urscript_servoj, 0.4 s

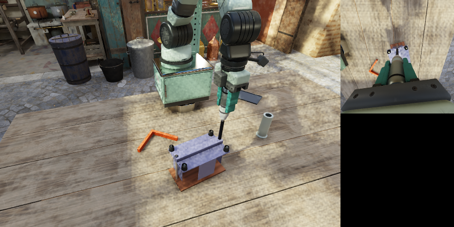R joints -16 25 -16 110 9 46 78, 441 -3 275, 0 0 -100, 99 14 0, 33. Camera 873 -292 618, -77 20 -60, 27 96 -3
servoj([-0.2805, 0.4343, -0.2745, 1.9234, 0.1580, 0.8062, 1.3535])
rq_move(166)

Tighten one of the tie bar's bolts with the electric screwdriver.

servoj([-0.2804, 0.4387, -0.2731, 1.9304, 0.1602, 0.7940, 1.3525])
rq_move(193)
